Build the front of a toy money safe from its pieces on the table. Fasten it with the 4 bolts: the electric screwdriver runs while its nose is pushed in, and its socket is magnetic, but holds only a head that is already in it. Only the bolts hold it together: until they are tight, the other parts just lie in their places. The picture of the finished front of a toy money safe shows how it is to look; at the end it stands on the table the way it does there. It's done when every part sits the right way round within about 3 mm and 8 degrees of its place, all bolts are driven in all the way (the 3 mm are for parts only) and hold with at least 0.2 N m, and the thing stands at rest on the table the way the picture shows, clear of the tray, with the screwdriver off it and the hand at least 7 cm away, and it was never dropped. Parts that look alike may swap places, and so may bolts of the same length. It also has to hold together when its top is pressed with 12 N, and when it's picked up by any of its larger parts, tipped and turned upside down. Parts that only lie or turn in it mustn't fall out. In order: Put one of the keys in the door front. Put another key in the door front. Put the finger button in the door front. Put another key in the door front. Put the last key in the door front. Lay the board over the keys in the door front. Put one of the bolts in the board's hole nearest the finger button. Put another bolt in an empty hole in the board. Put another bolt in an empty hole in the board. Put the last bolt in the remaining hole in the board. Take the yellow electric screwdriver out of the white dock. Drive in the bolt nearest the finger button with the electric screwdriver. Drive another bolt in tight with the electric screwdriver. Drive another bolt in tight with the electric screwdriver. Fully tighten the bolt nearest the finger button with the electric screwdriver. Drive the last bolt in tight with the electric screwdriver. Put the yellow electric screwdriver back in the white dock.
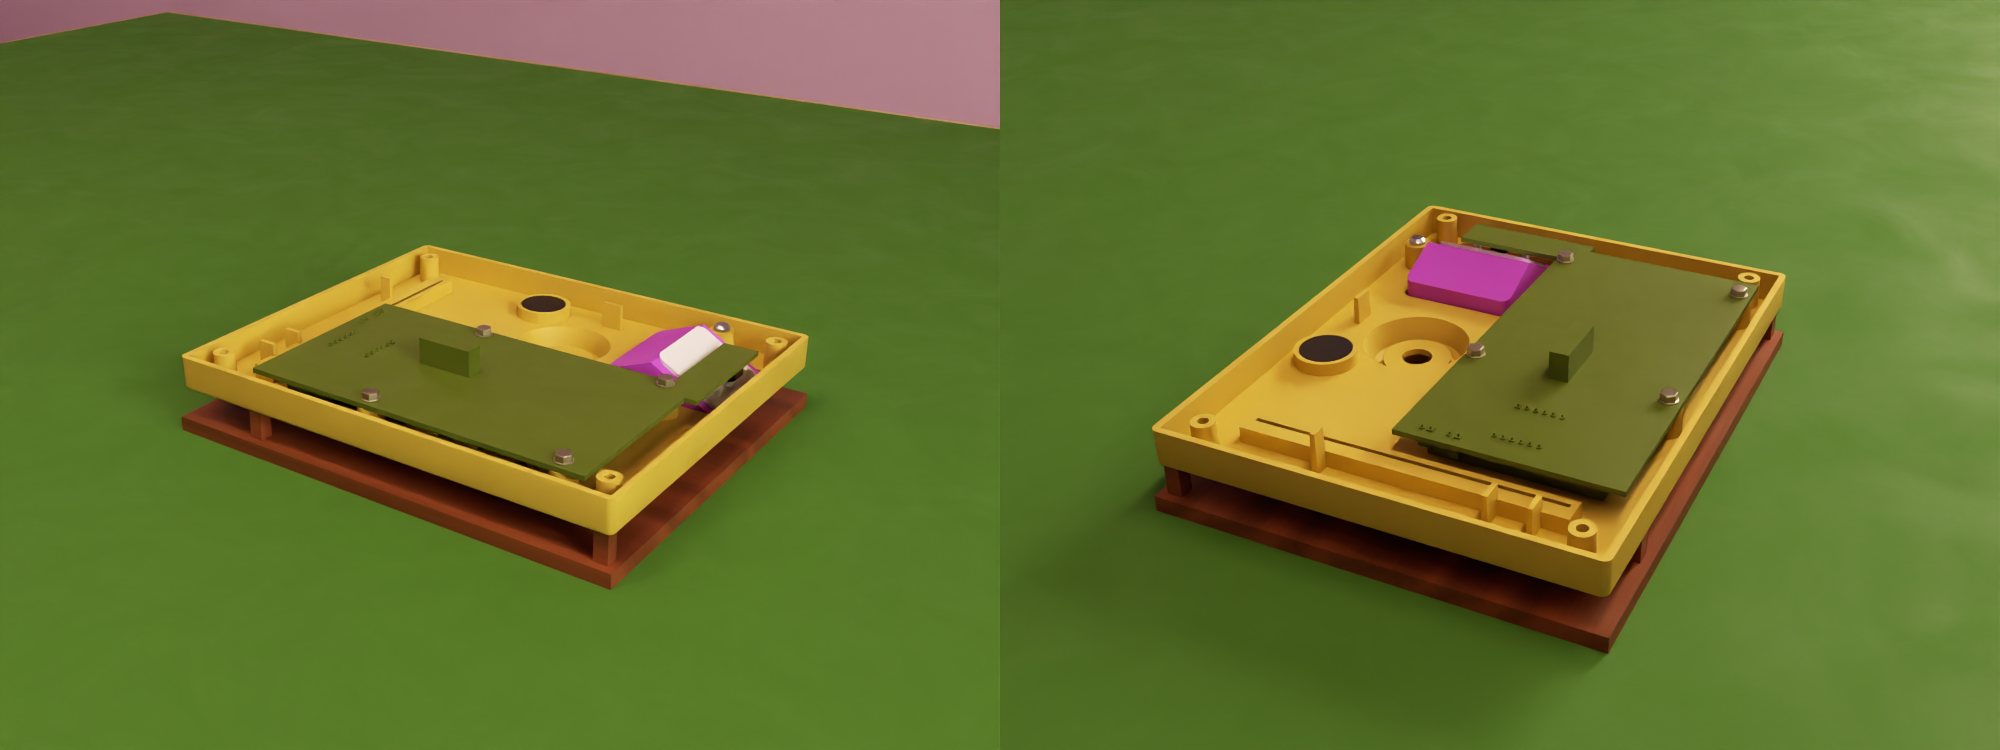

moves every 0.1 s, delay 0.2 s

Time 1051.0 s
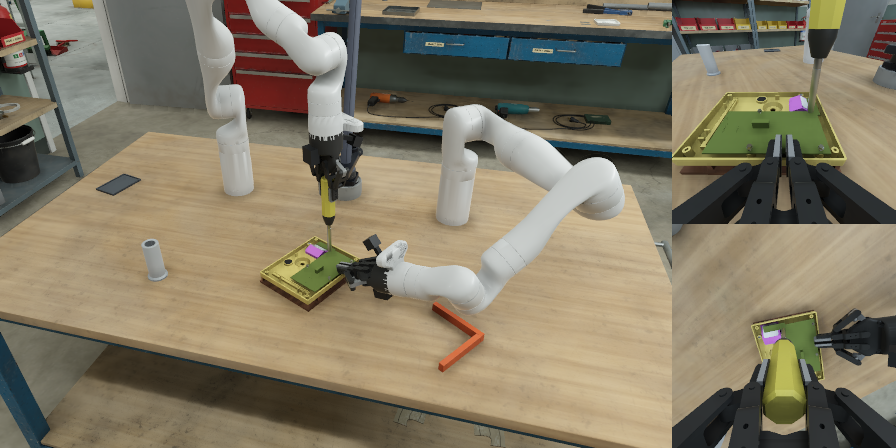C533 R495654513502600501561499421031e432543551 L503692491427530562565501576004e623626466

hold
hold
hold
hold
R500496500
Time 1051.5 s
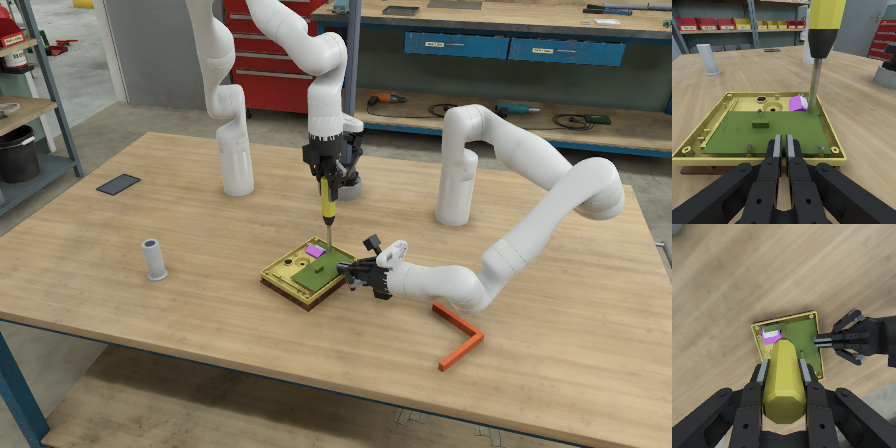C533 R495654513502600501561499421031e432543551 L503692491427530562565501576004e623626466

R500493500
R500488500
R499485500
R500483495
R500484488
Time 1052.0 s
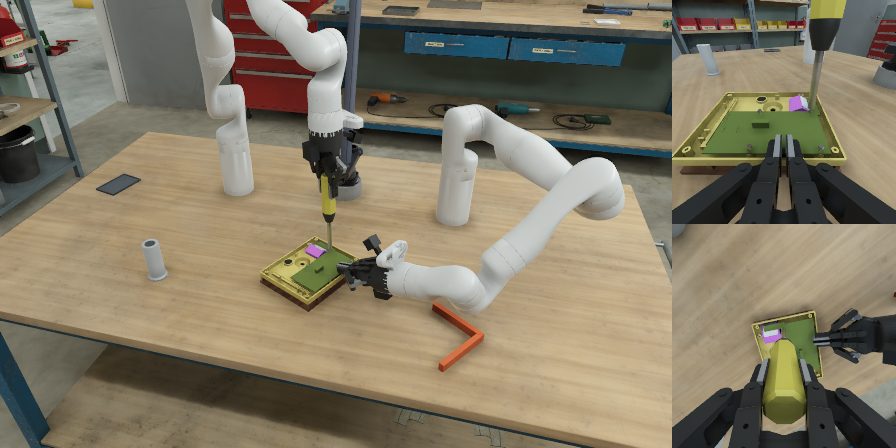C533 R495651513502600501561499421031e432542552 L503692491427530562565501576004e623626466

R500489479
R500493472
R500497466
R501499464 L501503501
R500502465 L501501501
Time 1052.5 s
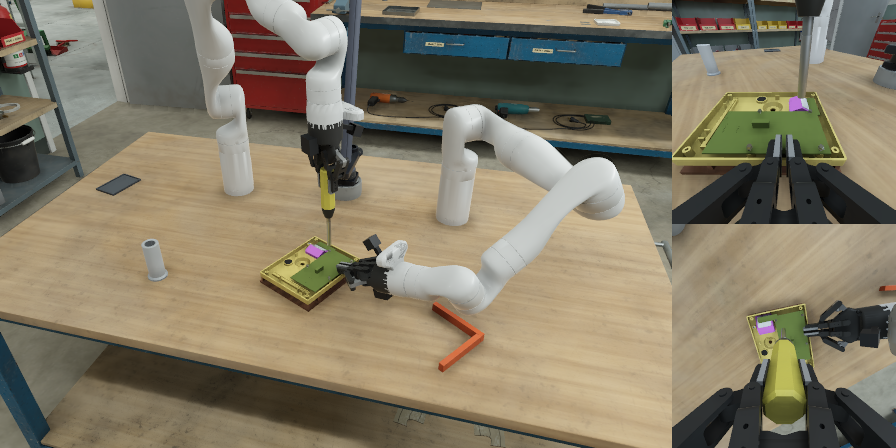C533 R495644505502600501561499421031e432544549 L503692491427530562565501576004e623626466

R500504469 L501499501
R500507477 L500498500
R500509485 L500497500499500499503
R501508492
R500505497 L500499500500500500500
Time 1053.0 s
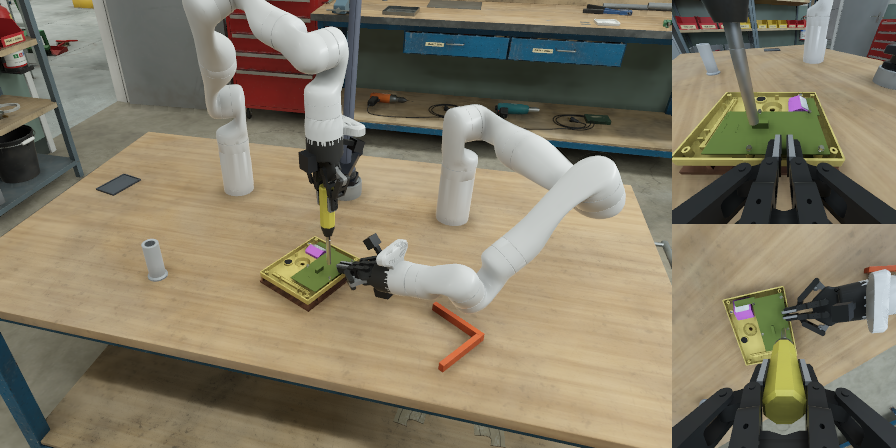C533 R495646488502600501561500421031e435552539 L503692492427531561565500576006e623625467

R500503500
hold
hold
hold
hold
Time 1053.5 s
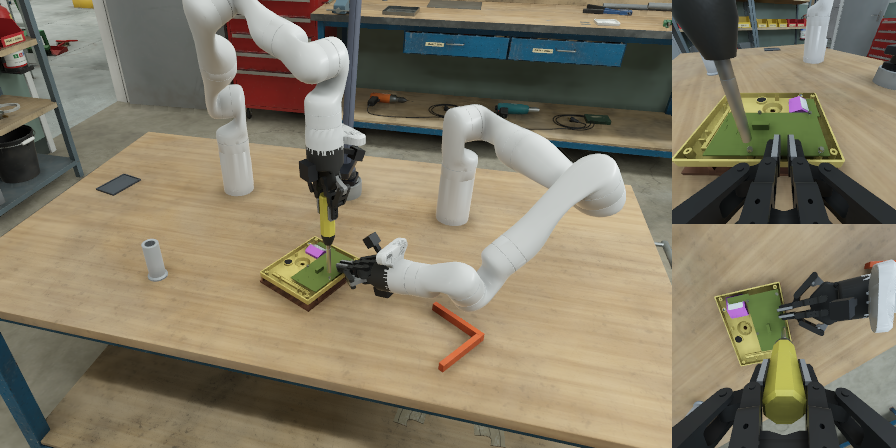C533 R495649486502600501561499421031e436554537 L503691491427531561565501576008e623624467

hold
hold
hold
hold
hold
